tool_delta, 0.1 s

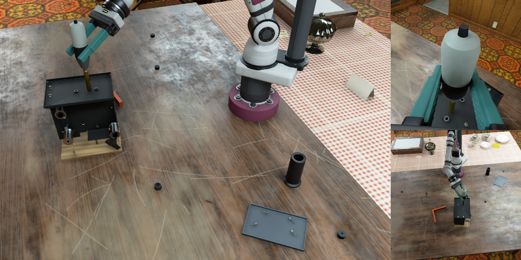R -291 484 837, -57 46 -68, -77 -1 64, 37. Camera 795, 1 66 75, 100 -1 0

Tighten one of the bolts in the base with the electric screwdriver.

R498500501500500500463
